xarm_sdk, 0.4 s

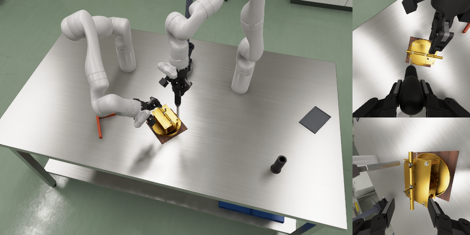R 436 -42 159, -55 37 -75, 56 -50 -66, 60. L 396 62 302, 6 -1 -100, -50 -87 -3, 34. Camera 1139 258 1235, -54 -15 -83, -25 97 -1
right.set_servo_cartesian([435.8, -41.6, 159.2, -138.4, 3.9, 51.6])
right.set_gripper_position(600)
left.set_servo_cartesian([396.5, 62.5, 302.2, -178.5, -3.2, -30.0])
left.set_gripper_position(336)

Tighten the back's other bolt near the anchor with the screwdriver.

right.set_servo_cartesian([435.8, -41.5, 159.2, -138.4, 3.9, 51.6])
left.set_servo_cartesian([405.2, 64.8, 306.2, -180.3, -1.4, -29.9])
left.set_gripper_position(240)
